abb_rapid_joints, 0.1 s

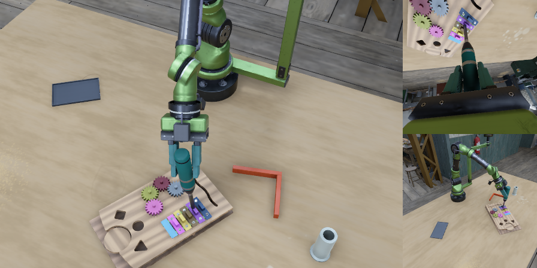R joints 11 11 28 111 -6 28 -9, 465 142 206, 53 24 -81, -30 95 9, 37. Camera 936 397 993, -57 -26 -78, -42 91 0
MoveAbsJ [11.1,11.0,28.2,110.7,-6.4,28.4,-9.1], vmax, fine, tool0;
g_MoveTo 36.6;

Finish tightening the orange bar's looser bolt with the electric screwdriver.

MoveAbsJ [-1.2,11.7,21.5,109.2,-23.0,29.4,8.1], vmax, fine, tool0;
g_MoveTo 0.2;
